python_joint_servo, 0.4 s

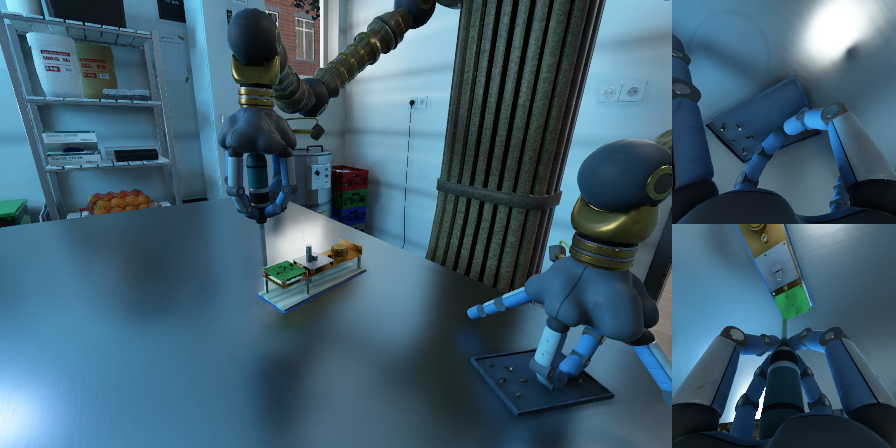R joints 17 49 -65 81 42 -103 20, 724 -16 186, 2 -3 -100, 87 49 1, 21, tips 0 -21 174, 21 0 173, 0 20 175, -20 -1 174. L joints 89 56 -119 104 48 -76 22, 484 434 9, 0 0 -100, -99 13 0, 8, tips 0 14 163, 146 0 158, 0 -14 163, -146 0 158. Torso joints 472. Base. Camera 945 519 345, -57 -76 -32, -80 60 1
right.servo_j([0.289, 0.855, -1.129, 1.420, 0.735, -1.797, 0.351])
right.gripper.move(0.021)
right.move_thumb(0.000, -0.021, 0.174)
right.move_index(0.021, 0.000, 0.173)
right.move_middle(0.000, 0.020, 0.175)
right.move_ring(-0.020, -0.001, 0.174)
left.servo_j([1.561, 0.971, -2.069, 1.819, 0.843, -1.320, 0.375])
left.gripper.move(0.008)
left.move_thumb(0.000, 0.014, 0.163)
left.move_index(0.146, 0.000, 0.158)
left.move_middle(0.000, -0.014, 0.163)
left.move_ring(-0.146, 0.000, 0.158)
torso.move(0.472)
base.move(0.000, 0.000, 0.000)

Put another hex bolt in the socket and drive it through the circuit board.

right.servo_j([0.280, 0.887, -1.094, 1.464, 0.761, -1.867, 0.370])
right.gripper.move(0.006)
right.move_thumb(0.000, 0.000, 0.161)
right.move_index(-0.007, 0.001, 0.154)
right.move_middle(-0.001, -0.011, 0.152)
right.move_ring(0.009, -0.002, 0.154)
left.servo_j([1.556, 0.966, -2.071, 1.808, 0.840, -1.317, 0.374])
left.move_middle(0.000, -0.013, 0.163)
